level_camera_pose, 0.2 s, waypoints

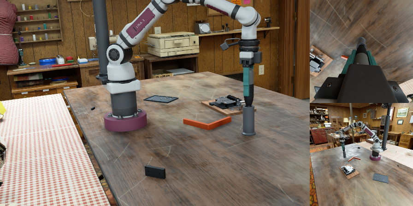R 297 297 1238, -2 100 1, -49 0 -87, 33. Camera 450, -2 25 97, 100 7 0
R574574559498600501451500413033

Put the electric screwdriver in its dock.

R574575559498600501451500413023
